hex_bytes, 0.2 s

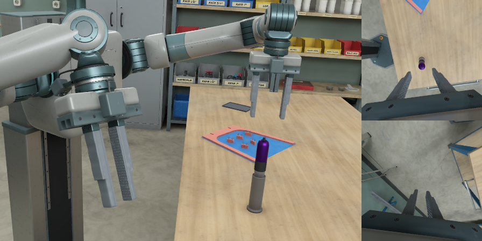R -79 320 548, 27 90 -33, 69 6 72, 27. L 260 325 1043, 0 100 0, 100 0 -5, 70. Base. Camera 632, 2 33 94, 100 -6 0

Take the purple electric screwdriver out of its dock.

800800800800800800C968037FF86F80080080073A800800800
